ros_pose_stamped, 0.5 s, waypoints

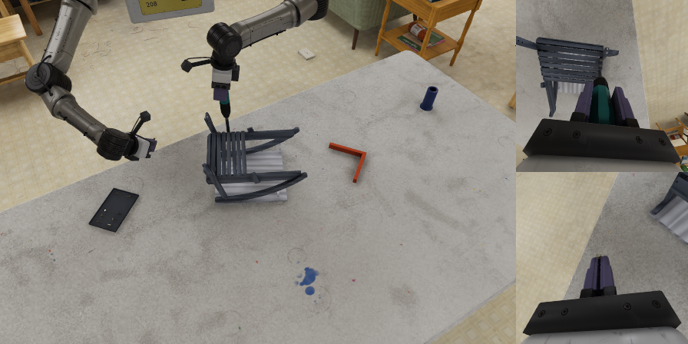R 491 -161 118, -51 51 -69, 71 71 0, 2. L 512 83 299, -5 -15 -99, -97 25 1, 30. Base. Camera 1458 -31 1064, -62 14 -77, 25 97 -2
right_pose: {position: {x: 0.4913, y: -0.1607, z: 0.1181}, orientation: {x: -0.353, y: -0.848, z: -0.150, w: 0.365}}
right_gripper: {position: 0.0020}
left_pose: {position: {x: 0.5122, y: 0.0832, z: 0.2987}, orientation: {x: 0.609, y: -0.789, z: 0.044, w: 0.064}}
left_gripper: {position: 0.0299}
base: {forward: 0.0000, left: 0.0000, turn_left: 0.000}

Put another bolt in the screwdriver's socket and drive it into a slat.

right_pose: {position: {x: 0.4910, y: -0.1607, z: 0.1180}, orientation: {x: -0.353, y: -0.848, z: -0.150, w: 0.365}}
right_gripper: {position: 0.0041}
left_pose: {position: {x: 0.5115, y: 0.0834, z: 0.2932}, orientation: {x: 0.609, y: -0.790, z: 0.044, w: 0.062}}
left_gripper: {position: 0.0002}
